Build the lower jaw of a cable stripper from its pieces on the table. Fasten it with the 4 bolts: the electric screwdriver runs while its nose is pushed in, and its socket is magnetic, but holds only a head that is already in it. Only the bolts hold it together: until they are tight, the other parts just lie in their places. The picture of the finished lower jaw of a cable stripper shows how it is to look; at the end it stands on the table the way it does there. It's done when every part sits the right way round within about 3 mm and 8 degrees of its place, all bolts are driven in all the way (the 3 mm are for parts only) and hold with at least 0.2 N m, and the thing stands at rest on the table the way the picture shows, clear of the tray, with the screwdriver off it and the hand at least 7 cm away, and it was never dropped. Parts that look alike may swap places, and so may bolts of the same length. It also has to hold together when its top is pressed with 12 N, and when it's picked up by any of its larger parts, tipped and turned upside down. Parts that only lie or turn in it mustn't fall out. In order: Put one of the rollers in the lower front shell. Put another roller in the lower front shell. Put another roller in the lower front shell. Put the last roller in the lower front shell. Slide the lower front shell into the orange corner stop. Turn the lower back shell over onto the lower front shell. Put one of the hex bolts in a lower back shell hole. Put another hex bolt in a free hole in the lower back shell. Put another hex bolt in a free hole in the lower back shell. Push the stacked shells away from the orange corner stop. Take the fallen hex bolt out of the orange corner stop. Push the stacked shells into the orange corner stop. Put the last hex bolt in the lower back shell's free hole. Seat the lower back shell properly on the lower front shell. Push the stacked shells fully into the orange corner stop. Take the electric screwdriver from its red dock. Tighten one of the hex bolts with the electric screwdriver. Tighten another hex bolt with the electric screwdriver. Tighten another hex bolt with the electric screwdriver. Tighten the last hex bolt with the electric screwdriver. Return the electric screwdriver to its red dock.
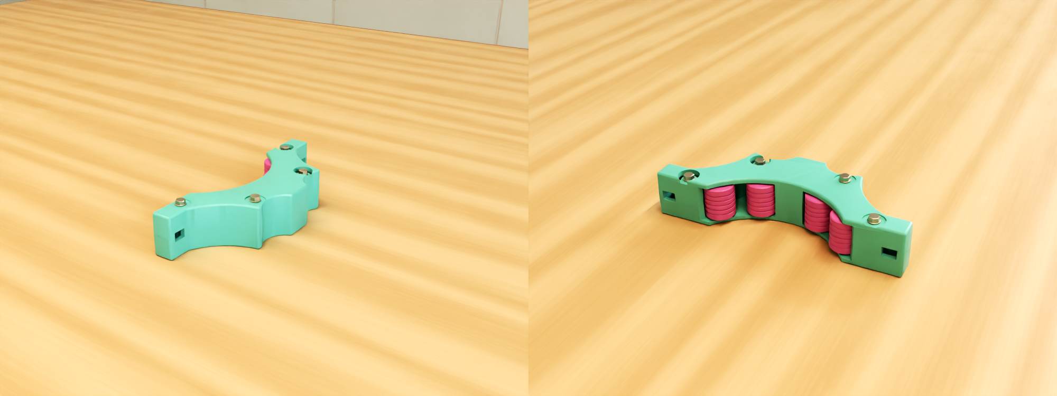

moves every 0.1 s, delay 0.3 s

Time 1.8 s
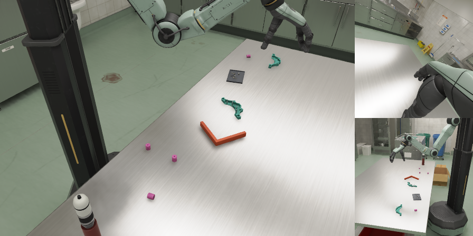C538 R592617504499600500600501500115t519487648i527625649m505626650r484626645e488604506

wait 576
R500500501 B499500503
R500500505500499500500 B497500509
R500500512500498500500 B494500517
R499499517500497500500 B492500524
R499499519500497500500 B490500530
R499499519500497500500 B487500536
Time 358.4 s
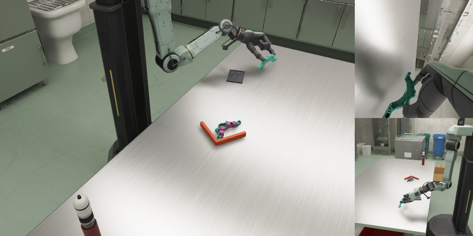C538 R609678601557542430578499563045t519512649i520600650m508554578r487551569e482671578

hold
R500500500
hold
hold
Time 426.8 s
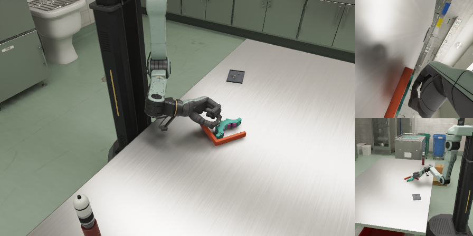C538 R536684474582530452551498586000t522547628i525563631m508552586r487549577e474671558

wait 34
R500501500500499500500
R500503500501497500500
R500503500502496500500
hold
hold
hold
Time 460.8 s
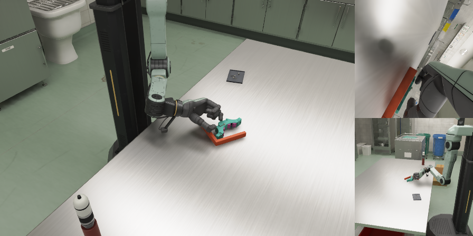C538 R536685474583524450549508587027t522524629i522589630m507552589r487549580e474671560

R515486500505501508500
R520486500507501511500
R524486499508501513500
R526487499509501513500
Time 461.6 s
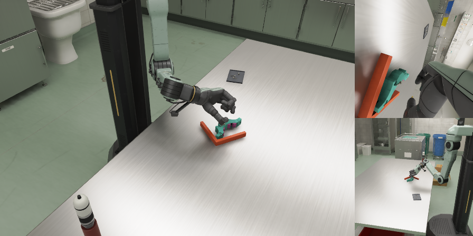C538 R549676474572552454550507586027t522524629i522589630m507552589r487549580e479669549

R524490498508501512500
R520491499507501510500
R513494500505501507500
R508496500503500504500
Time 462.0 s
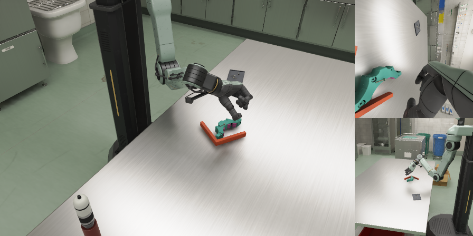C538 R561671474558571461550506586027t522524629i522589630m507552589r487549580e489664537

hold
hold
hold
hold
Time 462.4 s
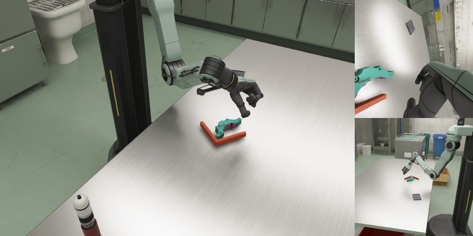C538 R566669474551579466550505586027t522524629i522589630m507552589r487549580e493661532

hold
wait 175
R499500500500502501500
R498500500501505502500t500502500i500498500
R497501501502509502500t500506500i500494500
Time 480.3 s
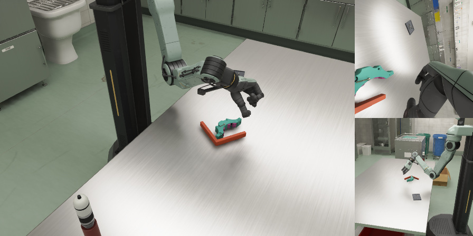C538 R566669474551579466550505586027t522524629i522589630m507552589r487549580e493661532

R496502501503513503500t500509500i501491500
R495503501504515503500t500511500i501490500
R494503501504516503500t500508500i501490500
R494503501504517503500t500506500
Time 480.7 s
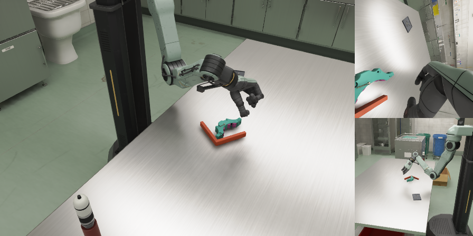C538 R564670474545581463559505581021t522527629i522585630m507552589r487549580e492662534

R493503501504517503500t500504500i500495500
R493503501504517503500t500505500i500496500
R493503501505517502500t500497499i500497499
R493503500505517502500t501502497i502491497m501500497r500500497
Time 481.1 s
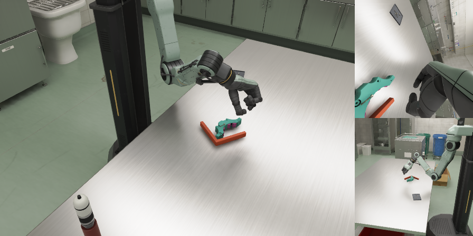C538 R561671474529586458579503561005t522539629i524573630m507552589r487549580e490664540

R493503500505517502500t501509494i502486493m501500496r500500496
R494503500505517501500t502513494i503486493m500500496
R494503500505517501500t499498503i498507504m500500499r500499500
R493503500505517501500t499497504i498510505m500501505r500499504
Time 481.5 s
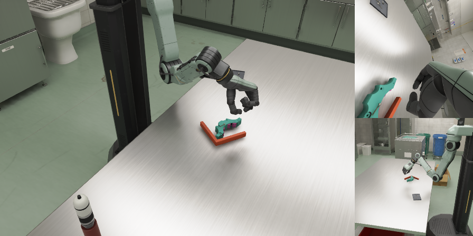C538 R557673474515590460592502539000t523543626i526563627m508552586r487549577e489666544

R493504500505516500500r500500504
R493503499505516500500m500500503
R493503499505517500500
R493503500505517499500
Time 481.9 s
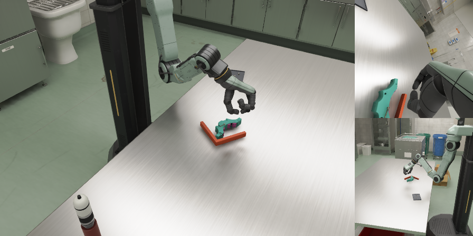C538 R554675474504594465599501514000t522543628i525570630m508553589r487548579e488667547

R492503500505517499500
R492502500505517499500
R493503500505517498500
R493504500505517498500
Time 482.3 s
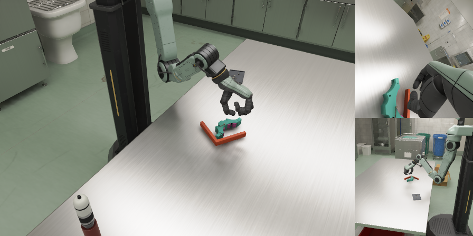C538 R550676474497596473599500487000t522543628i524570631m508552590r487549580e486668550

R492503499505516498500
R492502499504516497500
R492503499504517497500
R492504500504517497500
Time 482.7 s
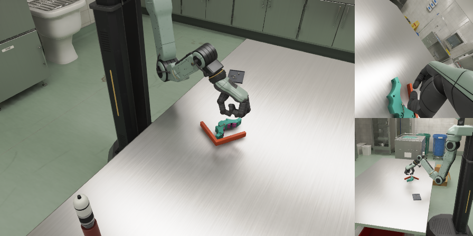C538 R547677474494598482593499462000t522543628i524570631m508552590r487549580e485669553

R492504500504517497500
R492503500503517496500
R491503500503517496500
R491504500503516496500
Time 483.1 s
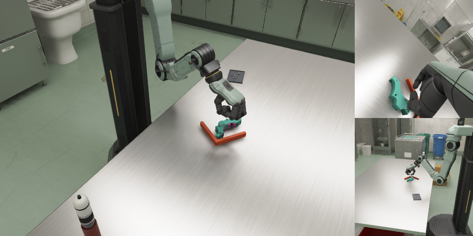C538 R543679475495599490579498439000t522543628i524570631m508552590r487549580e483670557

R492504500503516496500
R492504500502516495500
R492504500502515496500
R493507500502512497500
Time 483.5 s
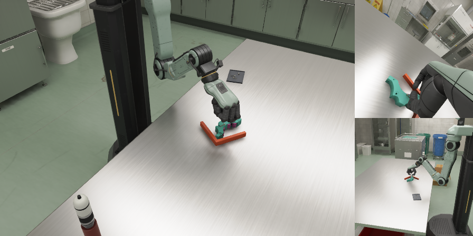C538 R540681475500600496561497421000t522543628i524570631m508552590r487549580e481671561

R496508500501508498500
R497507500500505499500
R499505500
R500503500
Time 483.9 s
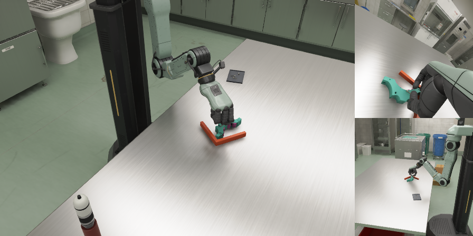C538 R537683475505600498546496411000t522543628i524570631m508552590r487549580e479671564

R500501500500500500500
hold
hold
hold
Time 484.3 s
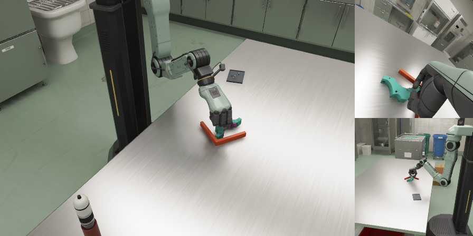C538 R537685474506600498543496410000t522543628i524570631m508552590r487549580e478671566

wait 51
R501501500
R503501500500499500500
R504503500500498500500
R504505500
R502506501
R501506501
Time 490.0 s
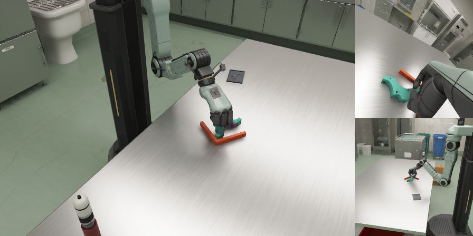C538 R538685474506600498545496411000t522543628i524570631m508552590r487549580e478671566

R500505500
hold
R500501500
hold
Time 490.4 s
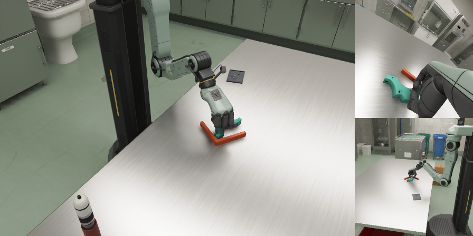C538 R538688475506600498545496411000t522543628i524570631m508552590r487549580e477671567

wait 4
Rt500504500i500497500
Rt500505500i500495500
hold
Rt500504500i501495500
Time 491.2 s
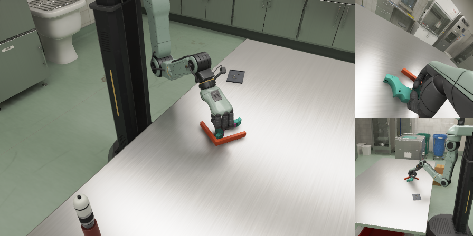C538 R538688475506600498545496411000t522544628i524570631m508552590r487549580e477671567

Rt500503500
Rt500500499i500499499r500500499
Rt500501498i500497498m500500497r500500497
Rt500502499m500499496r500500496
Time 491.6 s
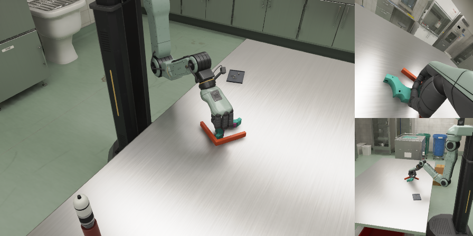C538 R538688475506600498545496411000t522549629i525564631m508552589r487549580e477671567

Rm500500496r500500496
Rm500500496r500500497
Rm500500496r500500497
Rm500500496r500501497
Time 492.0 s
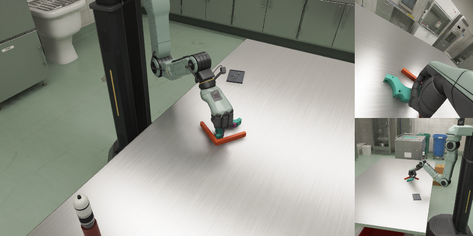C538 R538688475506600498545496411000t521548628i525563630m509552586r487549576e477671567

Rt501502499
Rm500501498r500501498
hold
hold
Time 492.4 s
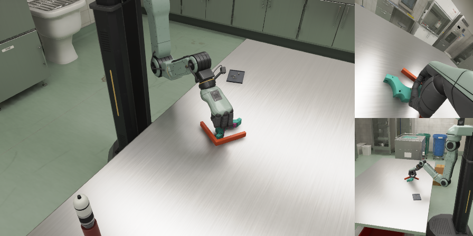C538 R538688475506600498545496411000t522549628i525562630m509552581r487549572e477671567

hold
hold
hold
hold
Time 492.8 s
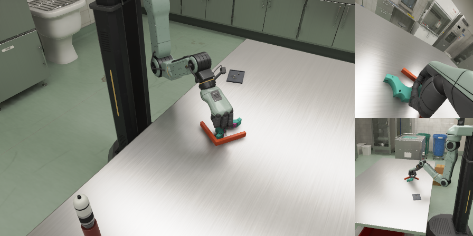C538 R538688475506600498545496411000t522549628i525562630m509553580r487550571e477671567

hold
Rt501498500i500503501m499499503r500499503
Rt500494500i499507501m499500507r500499506
Rt500492501i499509501m500500508r500499507
Rm500500506r500499506
hold
Rr500500501
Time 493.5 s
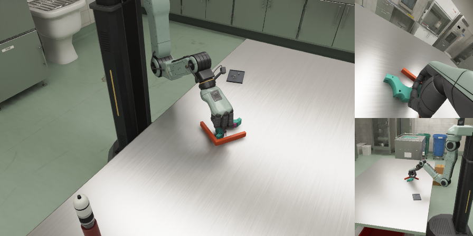C538 R538688475506600498545496411000t522544628i525569630m508553587r487549577e477671567

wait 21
Rt500499500
hold
hold
hold
hold
hold
Rt500500501
hold
hold
hold
hold
hold
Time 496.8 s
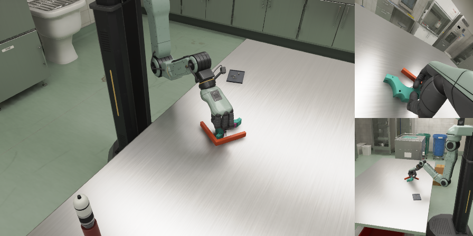C538 R538688475506600498545496411002t522541628i524572631m508552590r487548580e477671567

hold
hold
hold
hold
hold
hold
hold
hold
hold
hold
hold
hold
hold
Rt500500499
hold
hold
hold
Rt500500501
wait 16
Rt500499500
hold
hold
hold
hold
hold
hold
hold
hold
hold
hold
Rt500500501
hold
hold
hold
hold
hold
hold
hold
Rt499500500
hold
hold
Rt500500499
hold
Rt501500500
hold
hold
hold
hold
hold
Rt500499501
hold
hold
hold
hold
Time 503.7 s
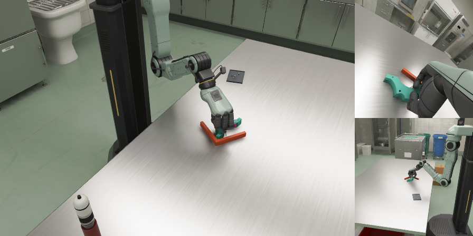C538 R538688475506600498545496411002t522541629i524572631m508552590r487548580e477671567

hold
hold
hold
hold
hold
Rt499499500
hold
hold
hold
hold
hold
hold
hold
Rt501500500
hold
hold
hold
Rt500501501
hold
hold
hold
hold
hold
Rt500499500
hold
hold
hold
hold
hold
hold
Rt499499500
hold
hold
Rt500499500
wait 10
Rt501500501
hold
hold
R500499500
R500496500
R500491500e500493500
R500486500e499486501
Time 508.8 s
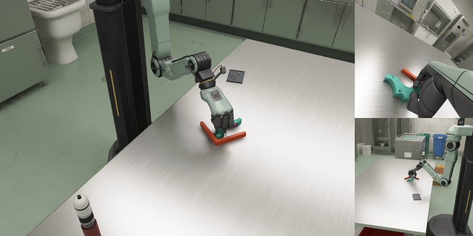C538 R538688475506600498545496411002t523541629i524572631m508552590r487548580e477671567

R500483500t500500499e499481501
R500480500e499478501
R500475500e499475501
R500472500e499471501
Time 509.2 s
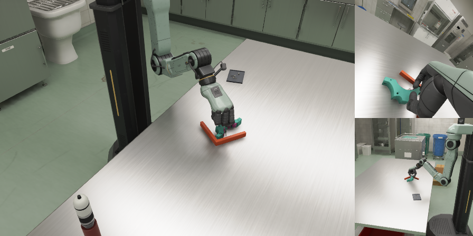C538 R538682475506600498545496411002t523541629i524572631m508552590r487548580e478666567

R500469500e499467501
R500467500500499500500e499461502
R500465499e498455504
R500464499e497449505
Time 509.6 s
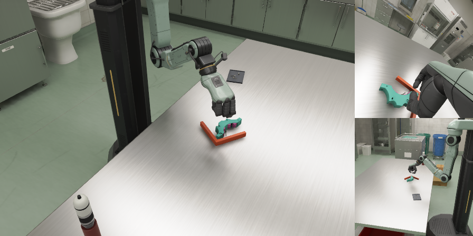C538 R538670475506600498545495411002t523541628i524572631m508552590r487548580e478656566

R500463500e496443507
R501463500e494437510
R501463499e493431512
R501465499e492426515
